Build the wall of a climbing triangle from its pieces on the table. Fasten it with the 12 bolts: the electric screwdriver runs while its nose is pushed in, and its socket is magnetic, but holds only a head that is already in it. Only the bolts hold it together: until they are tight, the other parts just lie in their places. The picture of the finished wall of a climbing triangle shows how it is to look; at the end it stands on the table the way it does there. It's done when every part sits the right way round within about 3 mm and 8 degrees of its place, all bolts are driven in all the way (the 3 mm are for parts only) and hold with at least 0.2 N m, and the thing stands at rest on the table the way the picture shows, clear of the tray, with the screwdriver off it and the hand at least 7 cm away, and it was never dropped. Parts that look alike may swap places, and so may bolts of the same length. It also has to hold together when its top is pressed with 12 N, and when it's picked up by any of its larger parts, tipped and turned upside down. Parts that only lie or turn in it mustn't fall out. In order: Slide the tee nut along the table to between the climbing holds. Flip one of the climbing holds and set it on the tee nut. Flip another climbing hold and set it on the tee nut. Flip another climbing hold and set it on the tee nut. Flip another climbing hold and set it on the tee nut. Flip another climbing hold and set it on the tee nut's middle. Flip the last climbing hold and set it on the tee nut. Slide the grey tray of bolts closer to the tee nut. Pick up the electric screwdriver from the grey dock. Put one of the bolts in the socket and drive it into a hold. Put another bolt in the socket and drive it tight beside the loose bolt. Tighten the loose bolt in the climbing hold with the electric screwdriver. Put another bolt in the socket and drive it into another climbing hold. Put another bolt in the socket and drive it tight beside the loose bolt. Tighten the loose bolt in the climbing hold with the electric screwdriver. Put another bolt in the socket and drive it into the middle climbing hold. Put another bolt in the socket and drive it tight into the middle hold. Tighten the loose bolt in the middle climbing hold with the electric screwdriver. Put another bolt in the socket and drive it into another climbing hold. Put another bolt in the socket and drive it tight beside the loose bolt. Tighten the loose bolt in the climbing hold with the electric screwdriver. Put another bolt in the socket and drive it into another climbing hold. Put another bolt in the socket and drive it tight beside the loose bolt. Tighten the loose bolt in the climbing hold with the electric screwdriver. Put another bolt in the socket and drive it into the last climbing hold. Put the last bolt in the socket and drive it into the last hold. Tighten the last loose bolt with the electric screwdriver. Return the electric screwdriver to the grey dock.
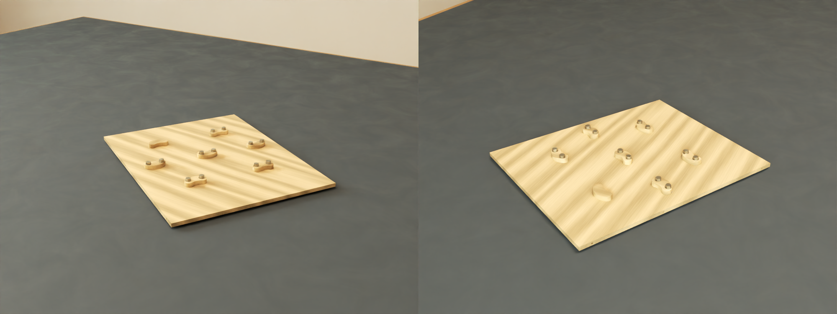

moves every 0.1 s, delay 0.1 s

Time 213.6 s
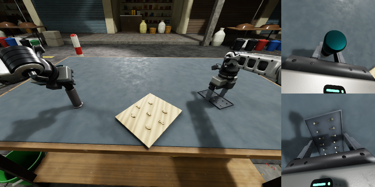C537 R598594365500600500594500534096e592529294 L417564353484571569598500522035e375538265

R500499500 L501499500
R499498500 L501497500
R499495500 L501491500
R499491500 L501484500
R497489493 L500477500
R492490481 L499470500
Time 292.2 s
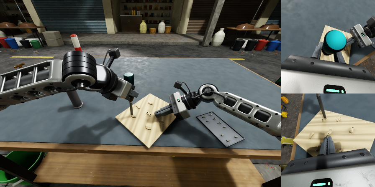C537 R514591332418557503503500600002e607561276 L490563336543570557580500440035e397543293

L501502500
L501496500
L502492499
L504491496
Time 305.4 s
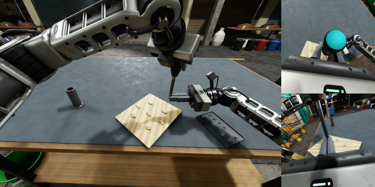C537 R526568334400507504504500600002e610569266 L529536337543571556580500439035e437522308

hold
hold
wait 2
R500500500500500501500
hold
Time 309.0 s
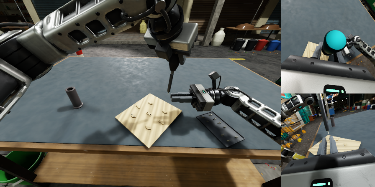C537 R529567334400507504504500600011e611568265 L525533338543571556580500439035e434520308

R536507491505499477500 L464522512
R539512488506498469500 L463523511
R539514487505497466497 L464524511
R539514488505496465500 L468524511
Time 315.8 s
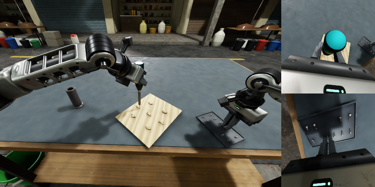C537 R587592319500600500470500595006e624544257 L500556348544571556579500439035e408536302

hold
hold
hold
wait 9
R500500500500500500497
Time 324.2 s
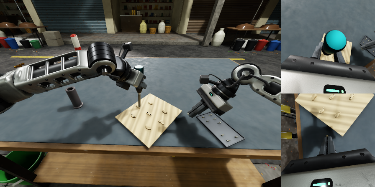C537 R546585327445584502492493599002e616554268 L498562348543570557580500439035e406540300

R445495511496506523500
R451500509496505519500
R462509506497503512500
R474515503499501506500
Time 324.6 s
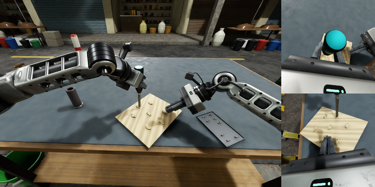C537 R523583331422562503503499600002e608563273 L498562348543570557580500439035e406540300

R484518502e493508502
R492516500500500501500
R497512500 L500505500
R499509500 L500503500
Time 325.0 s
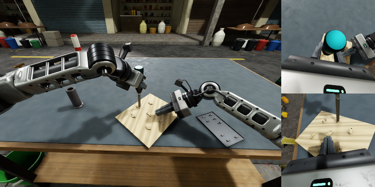C537 R515590332418558502503500600002e604567275 L498562348543570557580500439035e406540299

R500506500 L500500500
R501505500 L500499500
L501500501
hold
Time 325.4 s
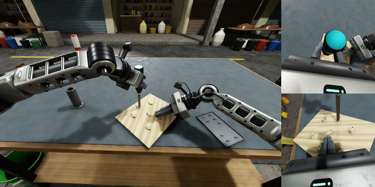C537 R514591332418557503503500600002e604568274 L498562348543570557580500439035e406540300

L500500500
hold
hold
hold
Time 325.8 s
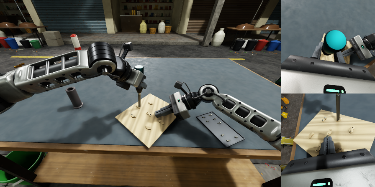C537 R514591332418557503503500600002e604568274 L498562348543570557580500439035e406540300

L500498500
L500495500
L500489500
L502480500
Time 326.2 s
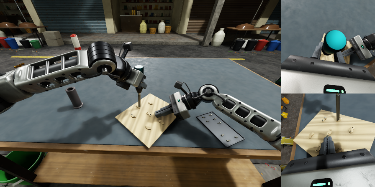C537 R514591332418557503503500600002e604568274 L498562348543570556580500439035e406540300

R501503500 L510472498
R501500500 L518466494
R502493500500500501500 L524463491
R504485501501500505500 L527461489
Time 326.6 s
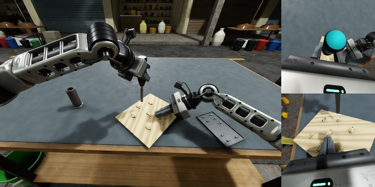C537 R514591332418557503503500600002e604568274 L502551346543571556580500439035e411534302

R509477502501500512500 L528461489
R514473503501500518500 L528463489
R516471503501500521500 L532468489
R516470503501500522500 L536475488
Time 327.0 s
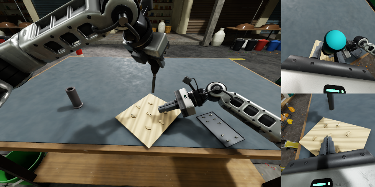C537 R518583333410543503503500600002e606569271 L514535342543571556580500439035e424523306

R515472503501500521500 L535488488
R513475502501500519500 L529500490
R509482502501500514500 L516506495
R506490502500500508500 L505505498
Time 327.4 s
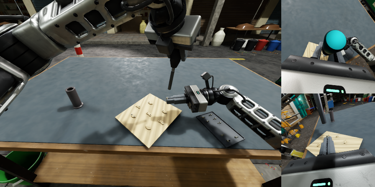C537 R524571334401514504504500600002e606574266 L528529337543571556580500440035e437517307

R502495501
R500499500500500501500
R500500500
hold
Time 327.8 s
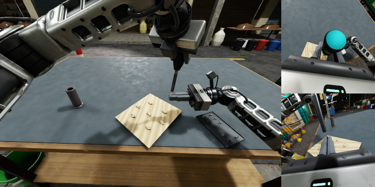C537 R526568334400507504504500600002e606575265 L530531337543571556579500439035e438517307

hold
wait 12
L499501500
L499502501
L498505502
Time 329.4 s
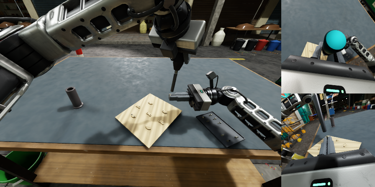C537 R526568334400506504504500600002e605575265 L529531337543571556579500439035e438517307

L498507502
L498507501
L499505500
L500505500
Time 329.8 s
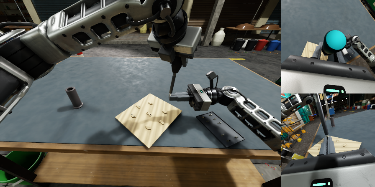C537 R526568334400506504504500600002e605575265 L529534338543571556580500439035e437519308

L500506499
L500506499
L500506500
L500506501
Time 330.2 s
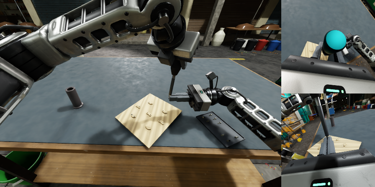C537 R526569334400507504504500600002e605575265 L529536337543570557580500439035e436520308

L500506500
L499505500
hold
hold
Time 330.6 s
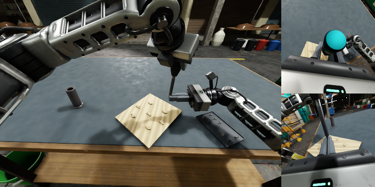C537 R526569334400507504504500600002e606575265 L529536337544570556579499439035e436521308

hold
hold
hold
R500498500500500501508 L500500500
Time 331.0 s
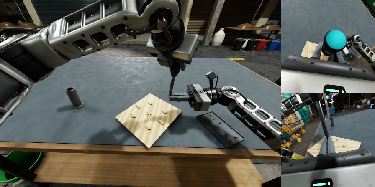C537 R526568334400507504504500600002e606575265 L528537337544570556580499439035e436521308

L500497500
L500498500
hold
hold
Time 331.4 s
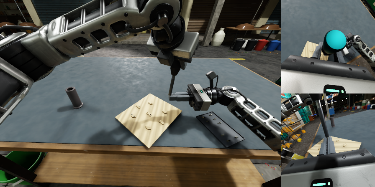C537 R526568335400506504504500600002e605575266 L528536338543570556580500439035e436520308

hold
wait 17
R500500500500500500514
R500500500500500500510
hold
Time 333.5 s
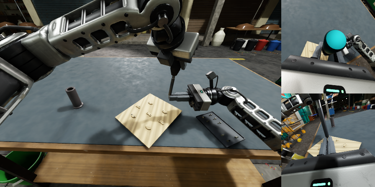C537 R526568335400506504504500600016e605575266 L528536338543571556580500439035e436520308

hold
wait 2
L500498500
L501494500
L501490499
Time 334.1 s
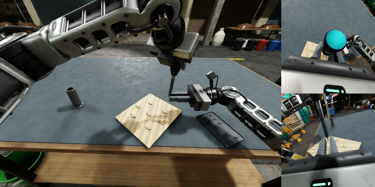C537 R526568335400506504504500600012e605575266 L528536338543571556580500439035e436520308

L500487499
R501499499 L498486500
R504498499 L494493502
R509498499 L487504504
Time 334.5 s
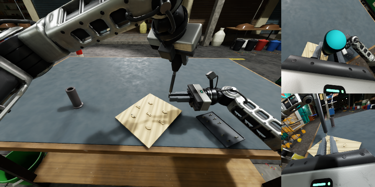C537 R526568334400506504504500600012e605575265 L529531338543571556579500439035e437518307

R518497498500500498500 L476513509
R526498495502499493497 L468518513
R531503489504499482500 L463521515e465522496
R533509484506498472500 L462524515
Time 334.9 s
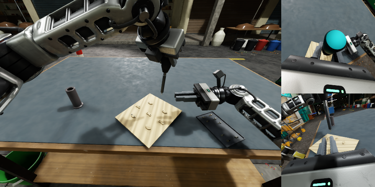C537 R533567333401511504503499600011e609572263 L519536341543570556579500439035e428522307

R532512480507497467500 L461523515
R531514479507495466500 L462523515
R532513480506494466500 L466523513
R533512482506494466500 L472523510
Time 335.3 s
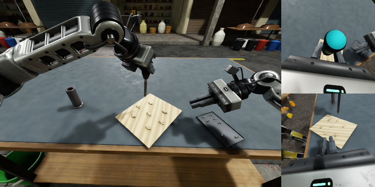C537 R547572326415553503496488599009e619559258 L503546348543570556579500439035e412531303

R534512481505493466500 L483522506
R534512481504492466500 L493519502
R536512481503491466500 L499514500
R535512482501491467500 L499508500
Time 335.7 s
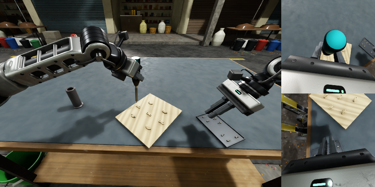C537 R562577318451587502480486597009e622550256 L495556351543571556579500439035e405537299

R533514483500492469500
R529517486500493473500
R518520491500495483500 L500499499
R507521496499497493500
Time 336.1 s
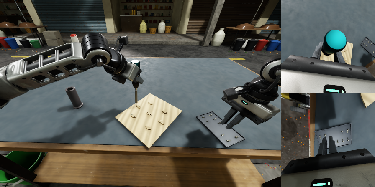C537 R576583311494600500464497593009e623547256 L495558351543571556579500439035e405538299

R502517499
R500511500
R500505500
hold
